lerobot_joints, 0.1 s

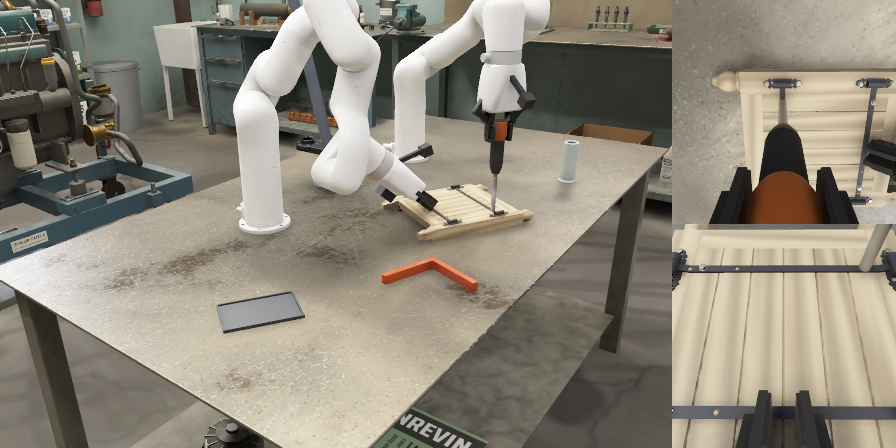R joints 51 32 -38 162 -48 -68 9, 374 -96 58, 38 65 -66, 86 -51 0, 14. L joints 159 -54 -91 92 -55 86 -141, 511 -11 227, 2 -2 -100, -52 -86 1, 37. Camera 1088 -1303 596, -58 71 -39, 78 62 -3
{"right_j1.pos": 50.9, "right_j2.pos": 32.2, "right_j3.pos": -38.3, "right_j4.pos": 162.2, "right_j5.pos": -48.0, "right_j6.pos": -68.5, "right_j7.pos": 9.0, "right_grip.pos": 16, "left_j1.pos": 158.9, "left_j2.pos": -54.3, "left_j3.pos": -91.2, "left_j4.pos": 91.8, "left_j5.pos": -54.7, "left_j6.pos": 86.4, "left_j7.pos": -141.4, "left_grip.pos": 42}

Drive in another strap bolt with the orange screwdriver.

{"right_j1.pos": 50.9, "right_j2.pos": 32.9, "right_j3.pos": -38.0, "right_j4.pos": 162.0, "right_j5.pos": -47.7, "right_j6.pos": -68.3, "right_j7.pos": 9.0, "right_grip.pos": 16, "left_j1.pos": 158.4, "left_j2.pos": -54.6, "left_j3.pos": -91.5, "left_j4.pos": 92.7, "left_j5.pos": -55.1, "left_j6.pos": 85.6, "left_j7.pos": -141.2, "left_grip.pos": 0}
